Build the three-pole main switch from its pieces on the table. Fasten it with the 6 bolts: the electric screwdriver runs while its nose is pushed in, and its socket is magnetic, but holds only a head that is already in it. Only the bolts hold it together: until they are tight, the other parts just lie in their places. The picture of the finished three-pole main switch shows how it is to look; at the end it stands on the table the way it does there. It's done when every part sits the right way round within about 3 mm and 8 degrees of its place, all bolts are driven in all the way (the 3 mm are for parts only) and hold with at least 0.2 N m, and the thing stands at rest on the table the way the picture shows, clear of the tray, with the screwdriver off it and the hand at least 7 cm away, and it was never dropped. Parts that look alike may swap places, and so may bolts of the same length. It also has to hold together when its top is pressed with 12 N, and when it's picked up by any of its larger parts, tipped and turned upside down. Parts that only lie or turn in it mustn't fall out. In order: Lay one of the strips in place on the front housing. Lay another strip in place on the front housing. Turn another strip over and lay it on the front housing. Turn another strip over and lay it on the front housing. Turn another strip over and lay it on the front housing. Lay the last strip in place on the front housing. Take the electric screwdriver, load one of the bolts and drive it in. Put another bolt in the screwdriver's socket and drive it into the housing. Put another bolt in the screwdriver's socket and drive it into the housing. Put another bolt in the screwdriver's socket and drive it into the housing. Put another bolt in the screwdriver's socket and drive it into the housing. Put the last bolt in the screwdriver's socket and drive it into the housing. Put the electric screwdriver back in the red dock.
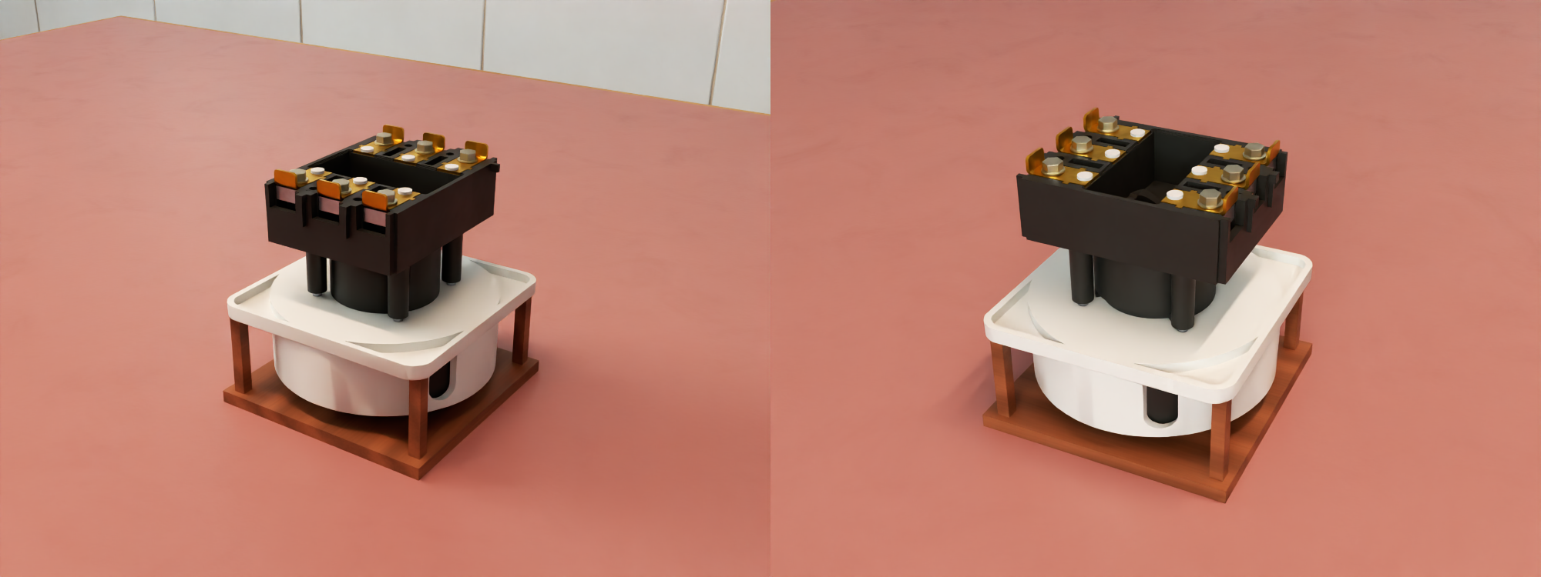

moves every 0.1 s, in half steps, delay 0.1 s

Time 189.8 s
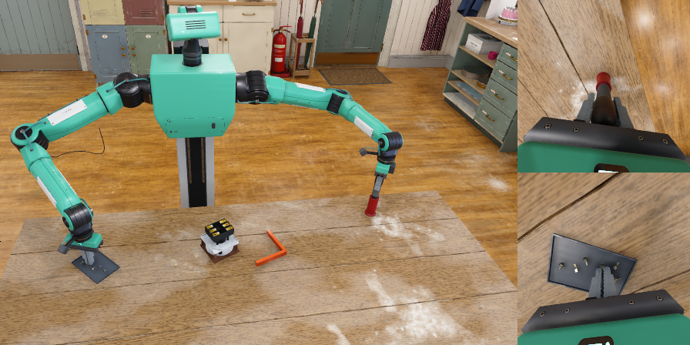C535 R364788507500600500401500516003e305703572 L637753590500600501539499592035e600700675

hold
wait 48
Le499508499
Le494526494
Le489542492
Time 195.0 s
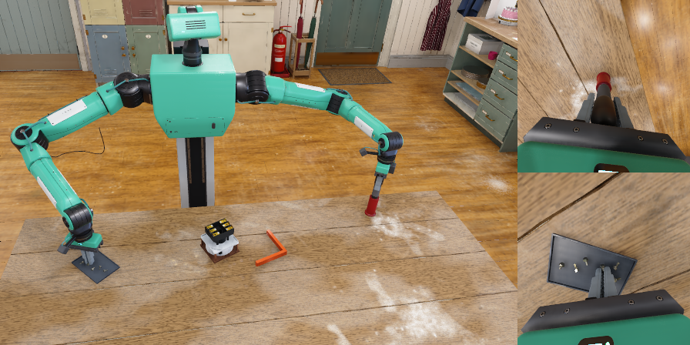C535 R364788507500600500401500516003e305703572 L637753590500600501539499592035e600701675

Le486548489
Le486552486
Le484552485
Le483554480
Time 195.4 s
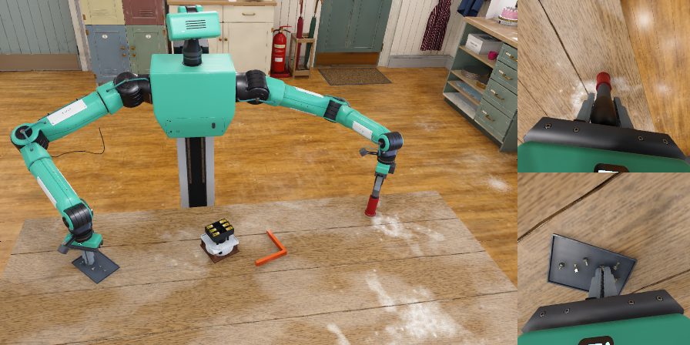C535 R364788507500600500401500516003e305703572 L637753590500600501540499592035e598710672

Le480552477
Le480552475
Le480552472
Le477550469
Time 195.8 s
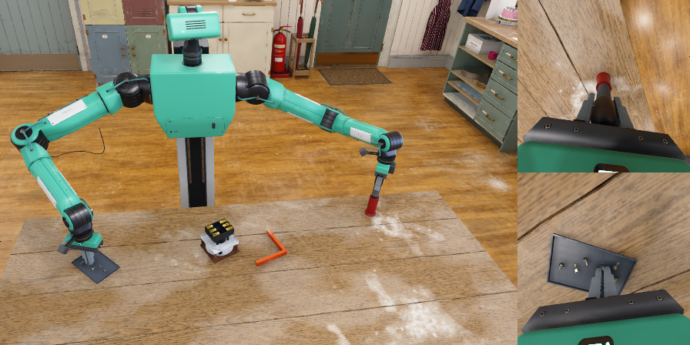C535 R364788507500600500401500516003e305703572 L637753590500600501540499592035e594721668

Le476548468
R499496501 L499494501e483534472
R497484500 L499482501e500504492
R501470499500496497500 L497462503e518468510
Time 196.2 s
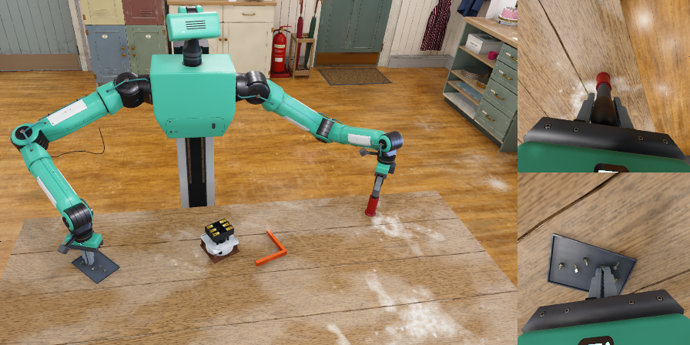C535 R364788507500600500401500515003e305703572 L637753590500600501540499592035e590731662

R517456503504484493500 L497436503e531440520
R537454505508472486500 L496422501e537424520
R557466505513456476500 L499414499e538416518
R571480505513446470500 L496416499e535416515
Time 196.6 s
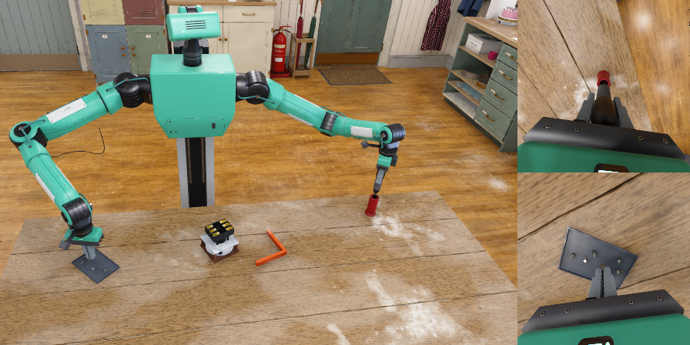C535 R368781507505600503400505505003e305700572 L637742590500600501539499592035e595720665

R575486507511444466500 L484420493500502500500e526430508
R575486507508444463500 L466432486499506499500
R572486509504444462500 L439456476499510499500
R572486509501444459500 L416478468500514500500
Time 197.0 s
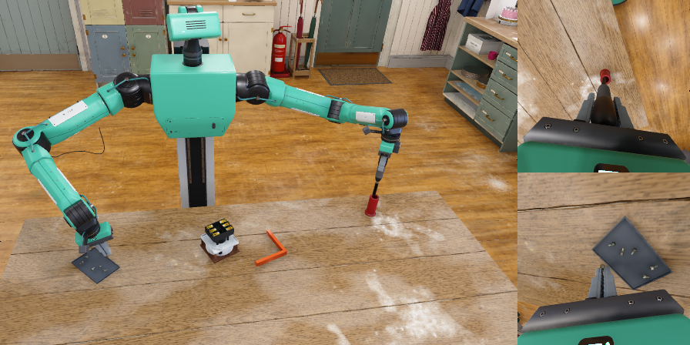C535 R384777508524596517410529467003e310703566 L634727588500600501541499591035e600707667

R574486508498446456500 L404488464500514500500
R574488508496448456500 L402490462499514501500
R574488508494450455500 L399490462499516501500
R572486507491452452500 L399488462499516501500
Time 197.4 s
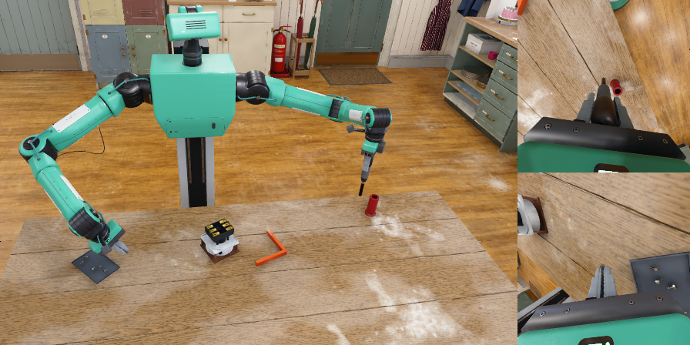C535 R400774510542585530442551436003e316709562 L616724580501600501550499587035e601704665

R572484507490454451500 L399486460500516500500
R569484507487460453500 L405486462500516500500
R555488504488470460500 L426490472499512501500e517416480
R538492504490478470500e527522490 L448494482e508452483
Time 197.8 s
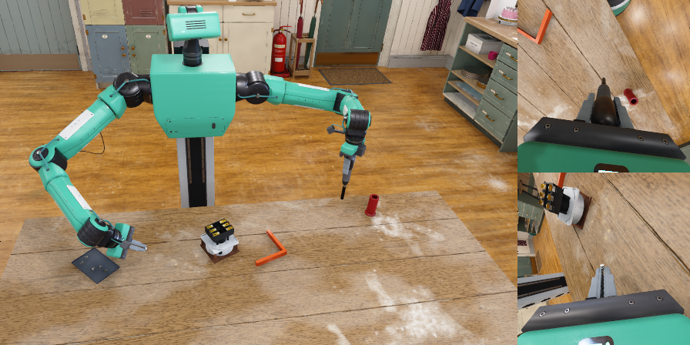C535 R415771510558571541486558420003e325717559 L595722571501600501560498580035e605691660

R531490503493484476500 L457494486499506501500e503498475
R533488504493484476500 L457492486499508501500
R544492504488480466500 L439494479500510500500
R561484504483472455500 L416492468500512500500e487588411
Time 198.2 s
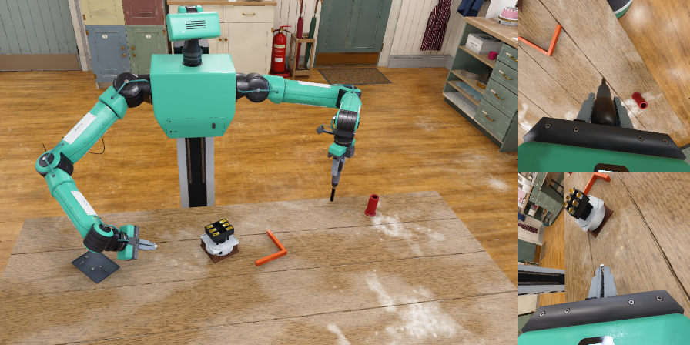C535 R423770511564561546509554416003e330721557 L585721567500600500564500577035e606688655

R571482505478470445500 L401488458500516500500
R574482502476472442500 L397488457500516500500e478550394
R569484501477478444500 L395488458499516501500e481516403
R564484504477482446500 L398488464499516501500e484496411
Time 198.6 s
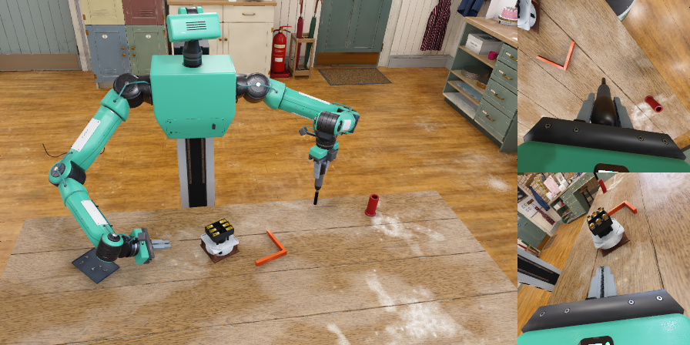C535 R438767511574542553543531415003e341730556 L567720559501600501572499570035e602703635

R555488510481486456500 L397488465499516501500e478494408
R548488514486492469500 L397486462499514501500e473492405
R537490517491496483500 L399488462499514501500e467492405
R527494518 L401490464500516500500e461494405
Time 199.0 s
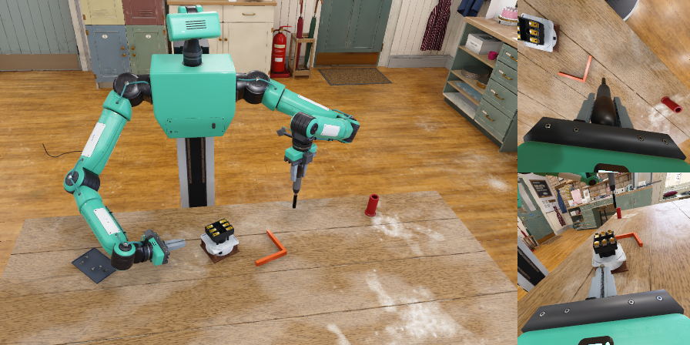C535 R450764512579525556557503418003e352736556 L545718551501600500579499561035e598702616

R514494514 L402488462500516500500e454494404
L399488460499516501500e449494404
L397490460499516501500
L398490461500516500500e434494410
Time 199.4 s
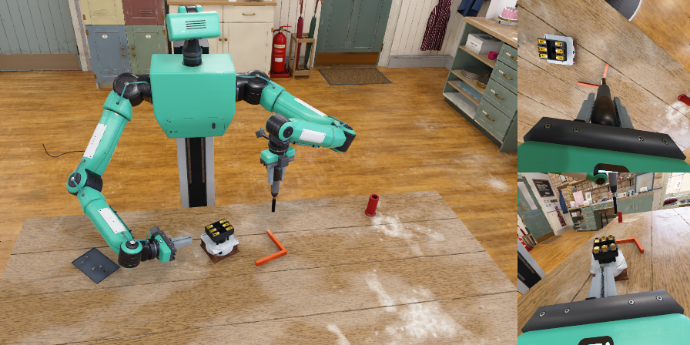C535 R454763515579524557558501419003e353738556 L525717542501600500586499552035e589700596

L398490464500514500500
L401490464499514501500
L402490462499516501500
L402488460499516501500e433468431
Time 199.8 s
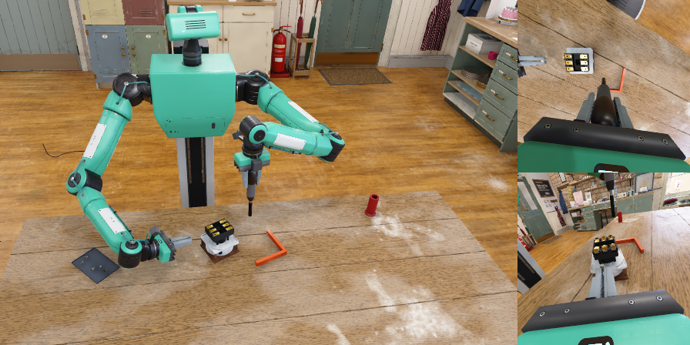C535 R454763515579524556558501419003e353737556 L503715534501600500591499542035e574699578

L402488460499516501500e443434438
L402486460499516501500e443414444
R500496503499500499500 L405486462499514501500e439408451
L406490464499514501500e435410455
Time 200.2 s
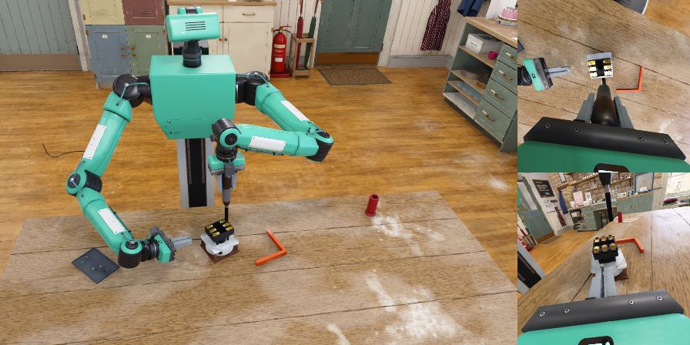C535 R454763515579524556558501419003e353738556 L483714524501600500595499531035e561688565

L411500465499514501500e432424461
Re507500496 L419510468499514501500
L435516472499510501500e436492473
Re504508496 L450530479500508500500
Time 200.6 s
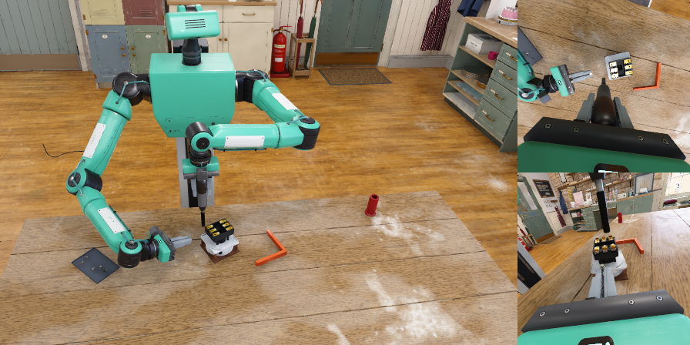C535 R454763515579524556558500419003e353737556 L463714517501600500598499521035e546673556

L467524485
L479520493499504501500
L492514500
L499502501
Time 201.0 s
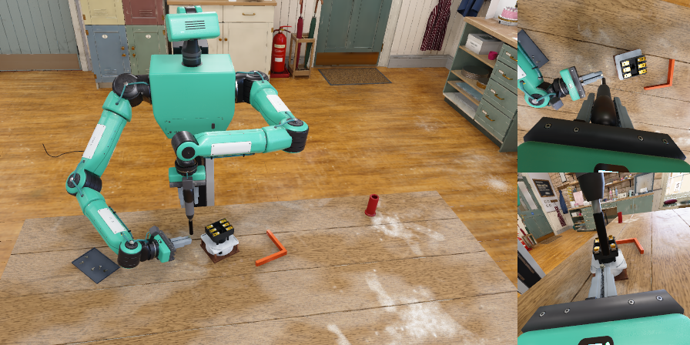C535 R454763515579524556558500419003e353738556 L455720513501600500599499516035e538674553

hold
hold
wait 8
R503496500
R504492496501500499500
